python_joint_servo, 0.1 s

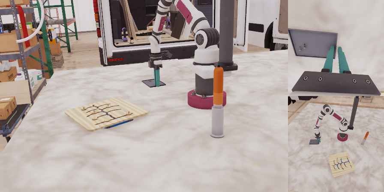R joints 65 41 112 -8 30 -82, 158 -340 15, 0 -1 -100, -17 99 -1, 13. Camera 439 1155 443, -13 -94 -31, -99 15 -6
arm.servo_j([1.136, 0.724, 1.954, -0.138, 0.528, -1.440])
arm.gripper.move(0.013)

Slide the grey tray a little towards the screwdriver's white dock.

arm.servo_j([1.135, 0.731, 1.950, -0.141, 0.530, -1.438])
arm.gripper.move(0.014)
